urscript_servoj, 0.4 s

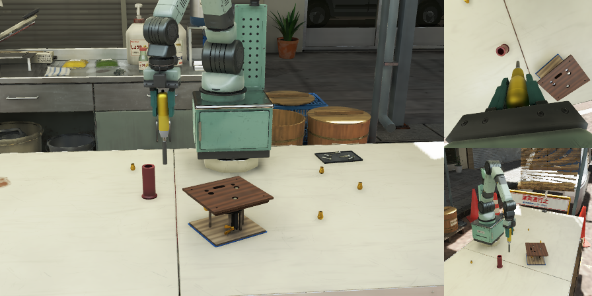R joints 26 15 -7 123 3 42 -24, 322 -229 284, 1 0 -100, 18 98 0, 35. Camera 1838 -211 707, -94 9 -33, 9 100 1
servoj([0.4468, 0.2694, -0.1236, 2.1385, 0.0573, 0.7345, -0.4248])
rq_move(160)

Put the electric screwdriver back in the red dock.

servoj([0.6150, 0.2590, -0.1235, 2.1869, 0.0525, 0.6989, -0.8140])
rq_move(188)
